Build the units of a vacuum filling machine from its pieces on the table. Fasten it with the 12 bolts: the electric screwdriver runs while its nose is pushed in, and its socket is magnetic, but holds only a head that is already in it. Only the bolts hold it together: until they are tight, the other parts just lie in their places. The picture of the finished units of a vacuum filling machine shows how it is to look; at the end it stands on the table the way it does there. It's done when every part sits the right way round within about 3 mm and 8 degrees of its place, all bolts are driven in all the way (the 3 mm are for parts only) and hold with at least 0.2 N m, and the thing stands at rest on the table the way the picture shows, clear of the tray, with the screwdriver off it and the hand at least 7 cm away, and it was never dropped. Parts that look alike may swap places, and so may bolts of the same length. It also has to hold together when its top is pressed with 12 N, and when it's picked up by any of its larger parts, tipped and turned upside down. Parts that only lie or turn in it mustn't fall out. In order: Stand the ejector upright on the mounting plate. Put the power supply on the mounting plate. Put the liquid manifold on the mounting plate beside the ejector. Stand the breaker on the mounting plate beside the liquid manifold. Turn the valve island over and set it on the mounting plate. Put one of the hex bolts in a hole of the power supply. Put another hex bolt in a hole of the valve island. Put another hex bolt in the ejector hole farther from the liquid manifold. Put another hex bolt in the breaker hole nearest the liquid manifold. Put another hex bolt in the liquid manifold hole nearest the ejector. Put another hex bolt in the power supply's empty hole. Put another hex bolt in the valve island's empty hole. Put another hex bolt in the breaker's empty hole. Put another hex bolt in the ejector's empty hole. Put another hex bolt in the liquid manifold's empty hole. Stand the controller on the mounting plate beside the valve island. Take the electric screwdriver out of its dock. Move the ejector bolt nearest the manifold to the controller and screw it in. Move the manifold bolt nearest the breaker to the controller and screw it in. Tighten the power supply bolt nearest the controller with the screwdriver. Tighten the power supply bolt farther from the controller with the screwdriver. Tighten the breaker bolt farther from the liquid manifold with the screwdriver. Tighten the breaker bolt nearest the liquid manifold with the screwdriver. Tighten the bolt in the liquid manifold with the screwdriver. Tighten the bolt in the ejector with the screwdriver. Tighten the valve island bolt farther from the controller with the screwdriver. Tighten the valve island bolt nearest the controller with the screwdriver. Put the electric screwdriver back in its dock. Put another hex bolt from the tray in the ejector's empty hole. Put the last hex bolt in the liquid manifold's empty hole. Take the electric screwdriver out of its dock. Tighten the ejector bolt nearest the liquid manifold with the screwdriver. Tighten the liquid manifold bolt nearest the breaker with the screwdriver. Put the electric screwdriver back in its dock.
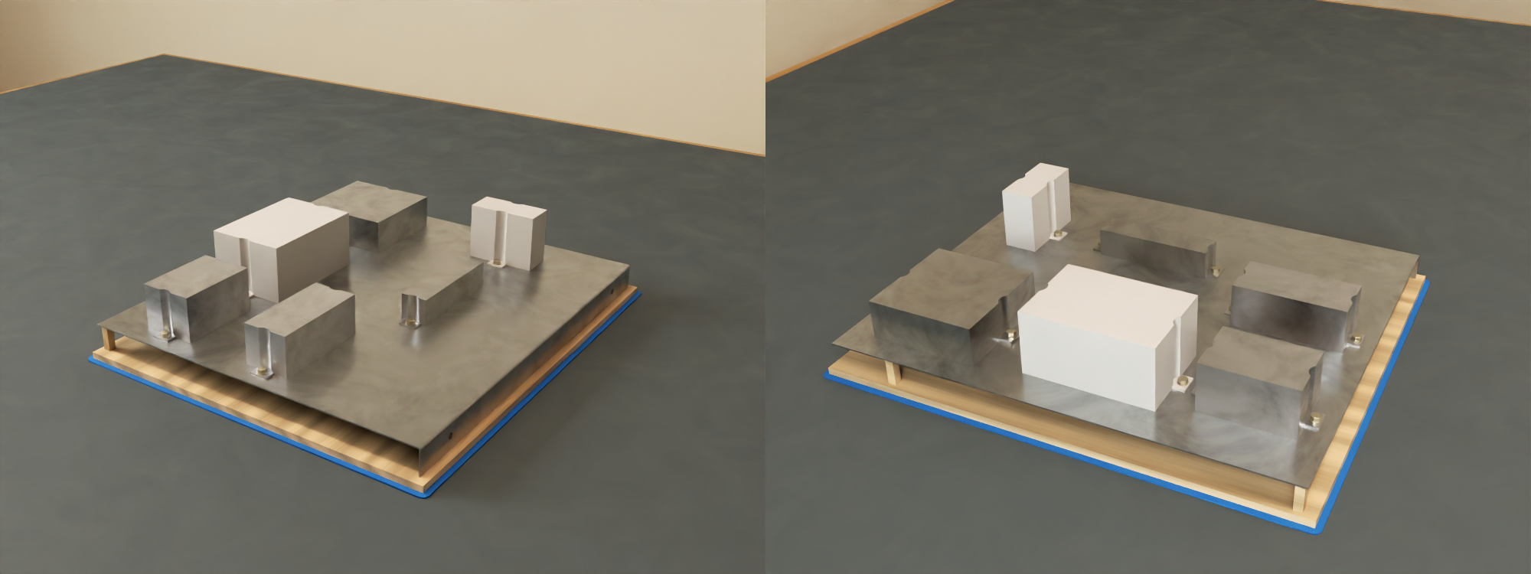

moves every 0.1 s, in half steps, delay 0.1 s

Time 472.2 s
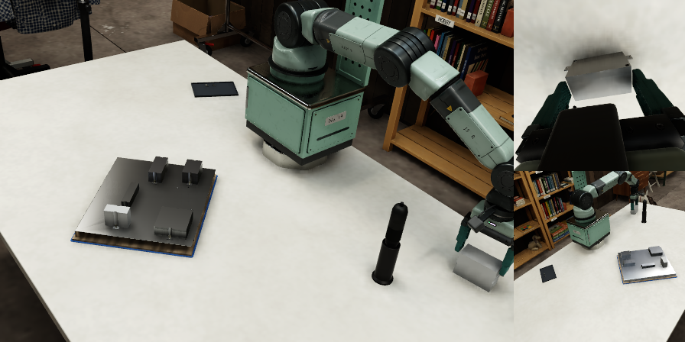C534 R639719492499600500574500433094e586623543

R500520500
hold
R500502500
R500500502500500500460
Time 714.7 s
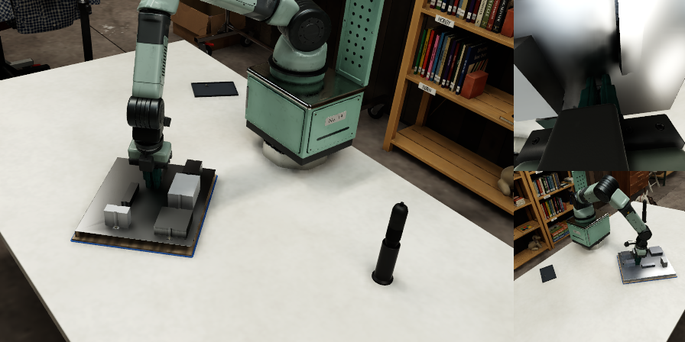C534 R450723555502599517401500513010e460599591

hold
hold
hold
hold
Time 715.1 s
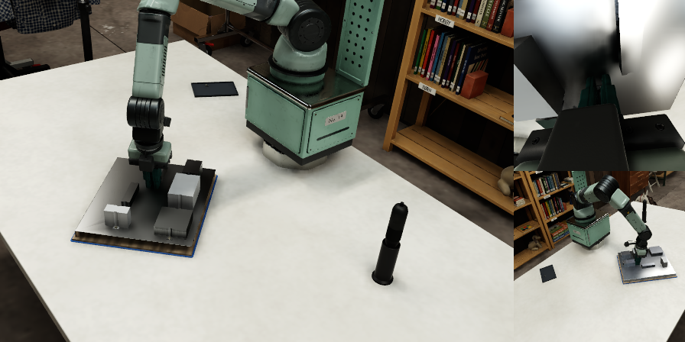C534 R450723555502599517401500513010e460599591

hold
hold
hold
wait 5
R498498500
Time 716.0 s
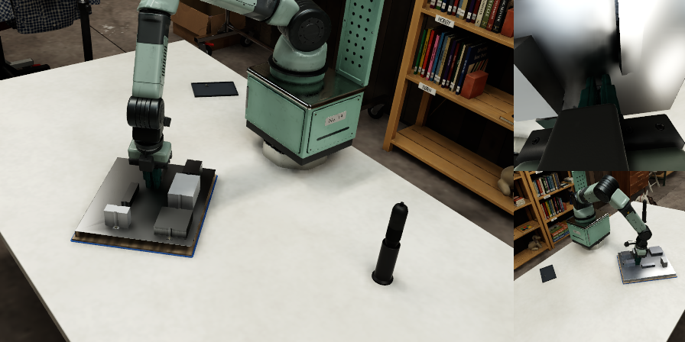C534 R450723555502599517401500513010e460599591

R499488496
R499472494
R499458492
R498452500500506502500
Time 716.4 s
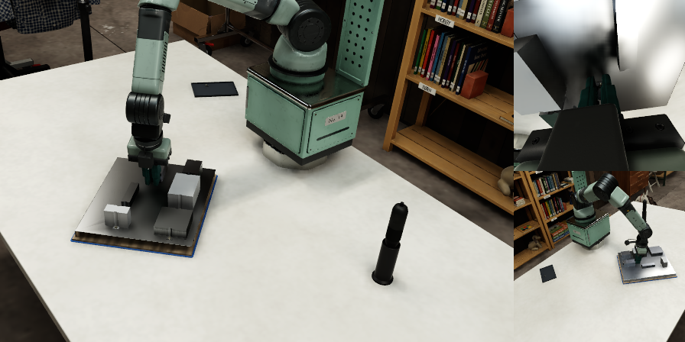C534 R449718554502599517401500513010e461596593

R499456520495522503500
R499468542493540505500
R499484563491554507500
R498498573489560506500
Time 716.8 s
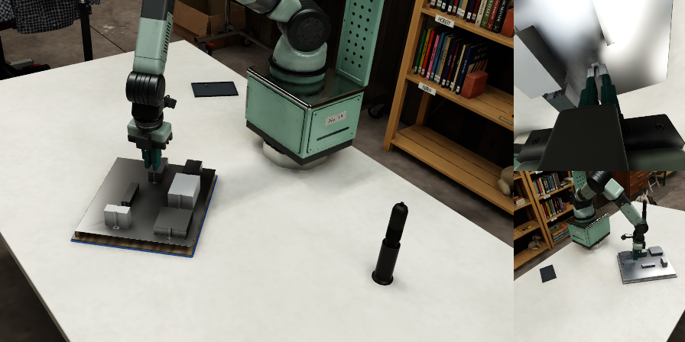C534 R449711562502599511408497539010e465586599

R497502577486564508500
R495502576488564508500e514470535
R491502574490564508500
R489502573492566511500
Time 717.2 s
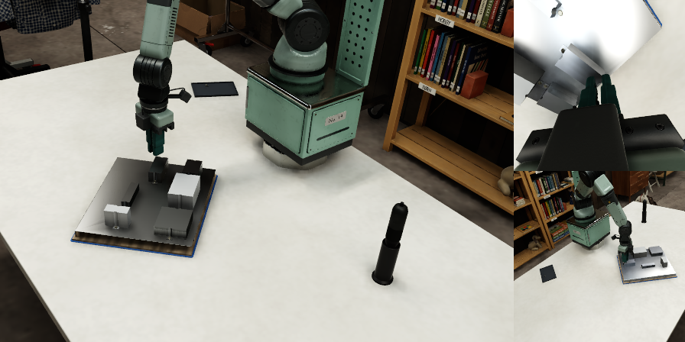C534 R448711578499600502437498578010e468579607

R488500571494566513500
R484500568494564513500
R480500568496564513500
R480502570498566514500
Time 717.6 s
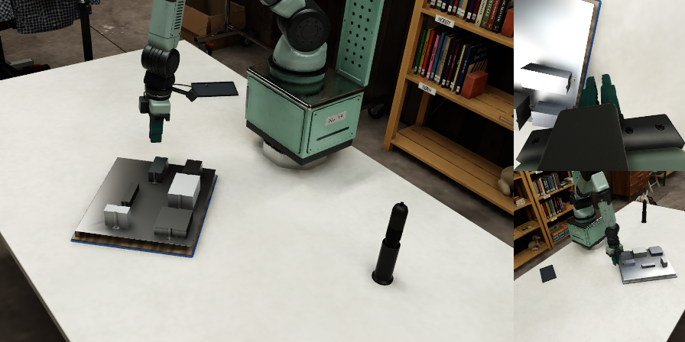C534 R445712593489599500482498598010e472575603

R482502568500566514500
R484502566502564514500
R486502569504564515500
R488502569506564513500
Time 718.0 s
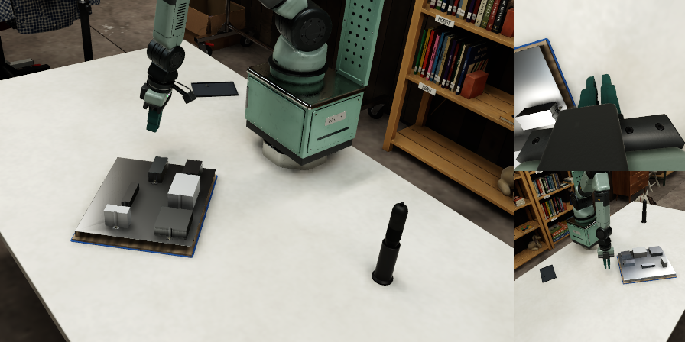C534 R442712608480598508531499595010e474576595

R492502570508564514500
R494500570508564512500
R500500569510564510500
R502500569510564510500
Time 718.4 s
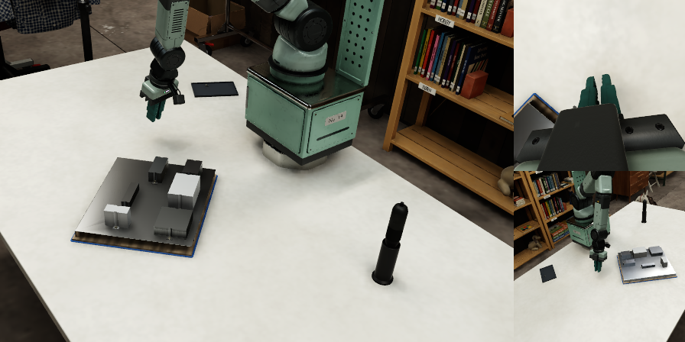C534 R441712624480595524573498568010e473580590

R506500568511562508500
R510500571513564506500
R513502567513564504500
R515500567513564504500
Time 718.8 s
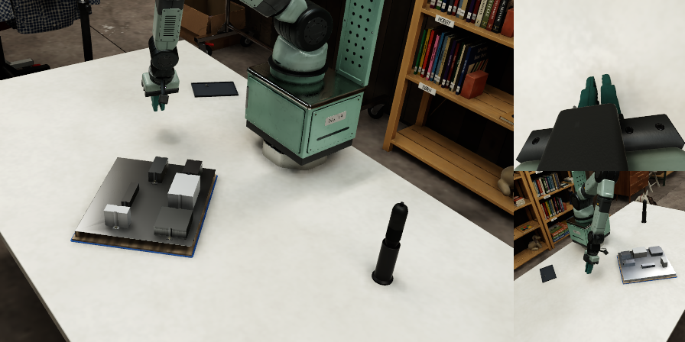C534 R443712639491591540596498527010e470586587

R518500570516566503500e478534500
R523500565514564500500
R525500565514564498500
R527500566513564496500
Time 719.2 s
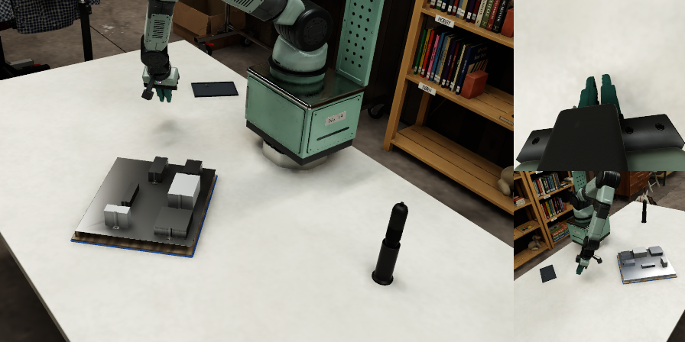C534 R447712654512586549597499477010e464593588

R528500564513564494500
R530500562512564492500
R530500560512564492500
R533502558510564492500
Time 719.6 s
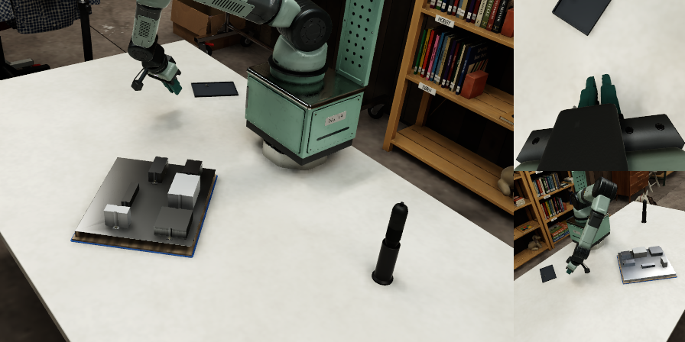C534 R454712667540581544575499434010e457602597

R532500560508566489500
R532500560506566487500
R530500560506564487500
R528500562504564487500
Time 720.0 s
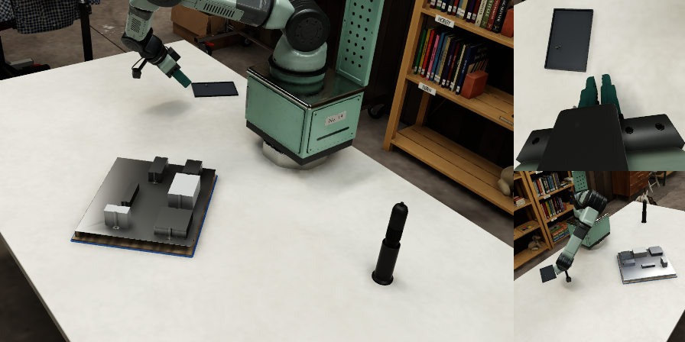C534 R461712681564574522534498406010e450613614

R526500563502564486500
R525500565500564486500
R523500569498564486500
R520500570496564487500
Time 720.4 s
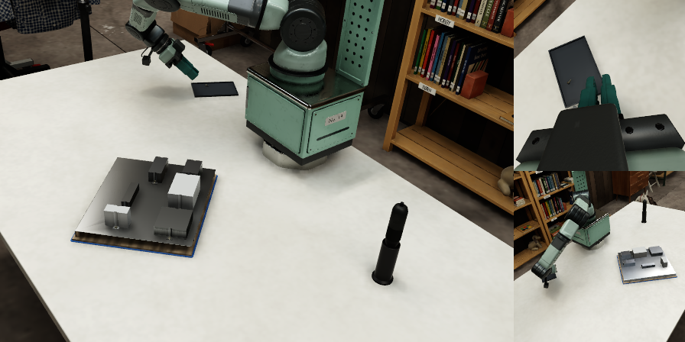C534 R466712695574566488486498401010e450626642

R518500572496564487500
R517506568496560487500
R517522552498548489500
R515534531499532494500
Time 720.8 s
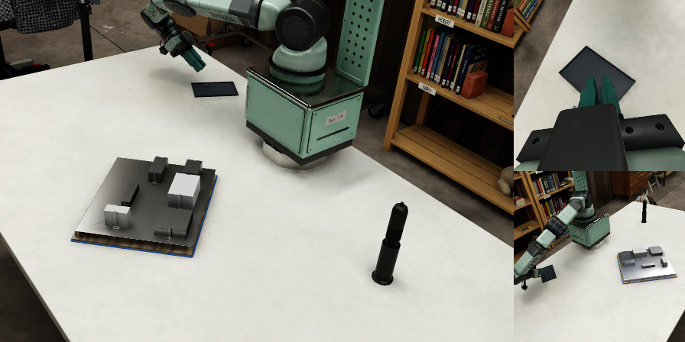C534 R470714709568559456445500416010e462641670

R510534510498516498500
R508528499
R502516498500500500500
hold
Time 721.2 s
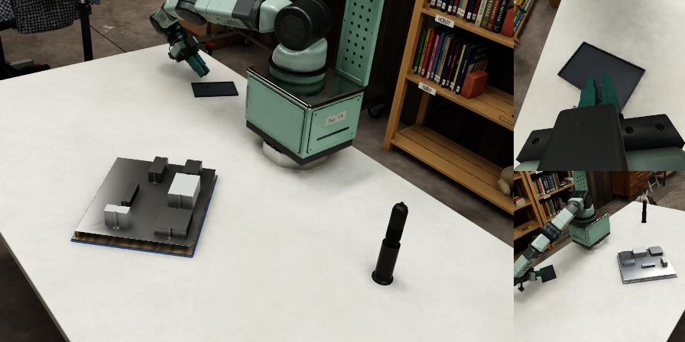C534 R472719710565558451440500420010e466647675

hold
hold
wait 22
R502504498
R509516493
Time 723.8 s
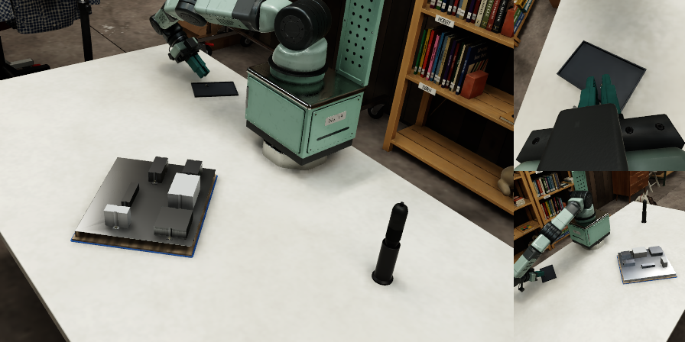C534 R472720710565558451440500420010e466647675

R512526490500500498500
R512528490
R507522493
R505516497
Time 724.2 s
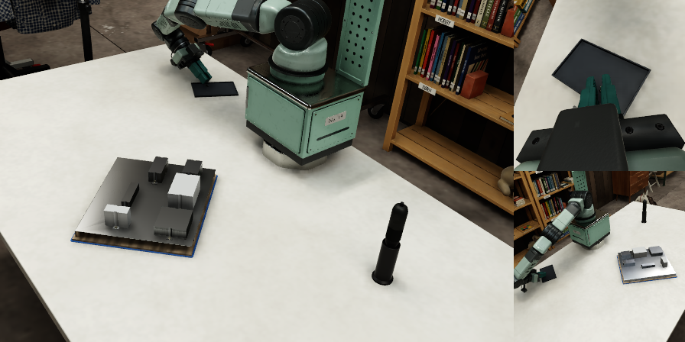C534 R474725708566557451440501420010e465649674

R502510500
R500506500
hold
hold
